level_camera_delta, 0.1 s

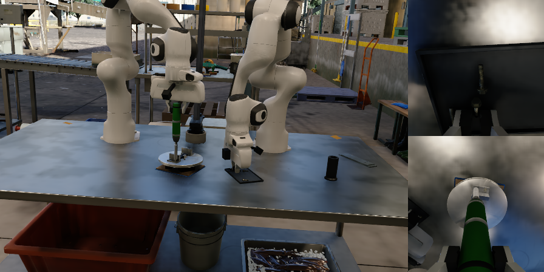R -87 300 1434, -1 100 -1, -94 0 33, 30. L 145 531 1466, 3 100 1, 29 0 -96, 7. Camera 1309, 1 27 96, 100 -4 0

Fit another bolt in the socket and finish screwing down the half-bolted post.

R500502500500500500470 L499502500500500500501
